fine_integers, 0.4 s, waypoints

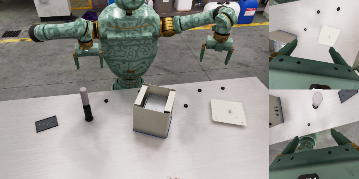R 416 -223 1049, 0 0 -100, 0 -100 0, 110. L 478 399 1092, -1 0 -100, 29 96 0, 110. Base. Camera 1318 -66 1667, -75 6 -66, 8 100 0
41559,-22311,104934,-31415,24,72,11000,47755,39905,109201,-4550,-31026,25,11000,0,0,0

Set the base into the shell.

41579,-22293,104906,-31414,26,71,11000,49719,43872,106479,-4552,-31001,10,9085,20,-68,9
